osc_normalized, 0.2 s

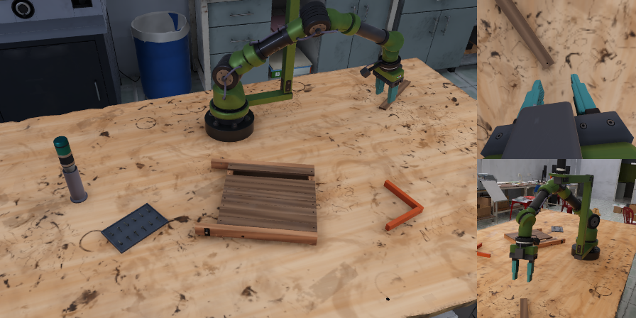R 81 547 81, -10 21 -97, 98 19 -6, 48. Camera 1163 -335 857, -74 23 -64, 30 95 0

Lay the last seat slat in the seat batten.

[-0.131, 0.190, -0.014, 0.041, -0.028, 0.313, -0.03]
